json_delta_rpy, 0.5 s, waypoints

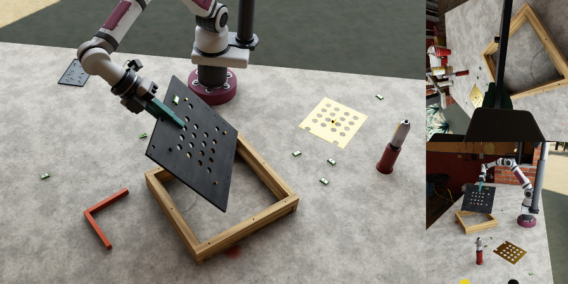R 443 -19 257, 0 69 -72, 0 -72 -69, 6. Camera 1135 170 966, -67 -10 -73, -15 99 0

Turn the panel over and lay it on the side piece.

{"arm": {"position": {"x": 22.5, "y": 72.5, "z": -35.3}, "rotation": {"roll": 10.9, "pitch": 0.0, "yaw": 1.8}, "grip": 0.00}}
